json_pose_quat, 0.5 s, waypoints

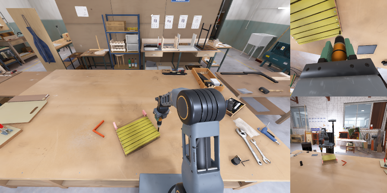R 516 68 1006, 15 7 -99, 44 -90 0, 34. Base. Camera 25 167 1620, 76 1 -65, 1 -100 0
{"arm": {"position": [0.516, 0.068, 1.006], "rotation": [0.019, -0.971, -0.224, -0.081], "gripper": 0.034}, "base": [0.000, 0.000, 0.000]}

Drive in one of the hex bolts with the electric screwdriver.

{"arm": {"position": [0.516, 0.068, 1.002], "gripper": 0.024}, "base": [0.000, 0.000, -0.001]}
